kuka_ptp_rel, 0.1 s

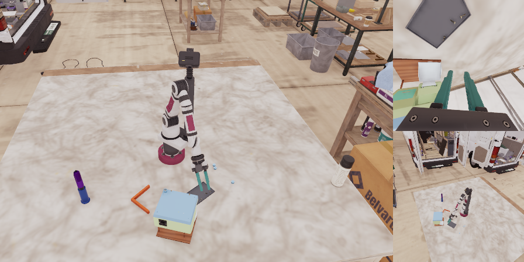R joints -64 18 134 12 -11 26, 194 377 136, 29 52 -81, -55 78 31, 27. Camera 1042 869 1292, -65 -43 -63, -57 82 3

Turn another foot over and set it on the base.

PTP_REL {A1 -0.72, A2 0.78, A3 1.48, A4 -2.16, A5 -4.27, A6 1.18}
